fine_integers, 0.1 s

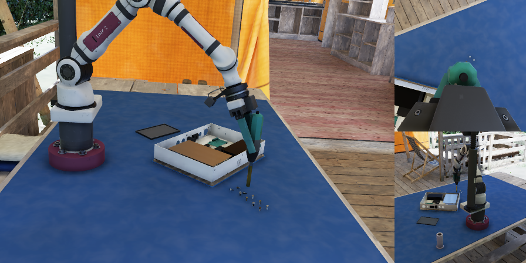R 518 -175 150, 39 -23 -89, -50 -87 1, 34. Camera 283 -1167 557, 7 93 -35, 100 -5 8
51754,-17526,14968,28381,-7571,6723,3402

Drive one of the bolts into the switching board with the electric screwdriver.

50774,-17973,15070,28331,-7695,6709,46
